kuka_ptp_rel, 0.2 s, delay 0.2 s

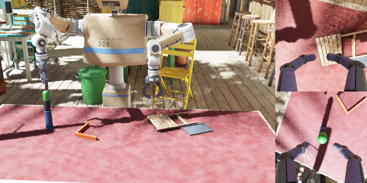R joints 117 26 -128 70 -77 32 100, 467 -334 269, -5 -2 -100, 87 49 -5, 64, tips 0 -41 146, 0 40 147. L joints 99 35 -113 115 -71 -1 91, 345 251 149, 0 0 -100, -23 97 0, 23, tips 0 21 130, 0 -19 130. Torso joints 543. Base. Camera 1935 236 828, -93 -4 -37, -5 100 0

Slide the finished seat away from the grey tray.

R: PTP_REL {A1 -0.02, A2 -0.03, A3 -0.01, A4 -0.05, A5 0.00, A6 0.02, A7 -0.02}
R: GRIP(64.2)
L: PTP_REL {A1 0.29, A2 4.51, A3 -2.24, A4 -1.77, A5 1.39, A6 -0.10, A7 -19.38}
L: GRIP(45.8)
L: SET_thumb({thumb_x 0.0, thumb_y 8.1, thumb_z 3.1})
L: SET_index({index_x 0.0, index_y -6.2, index_z 3.2})
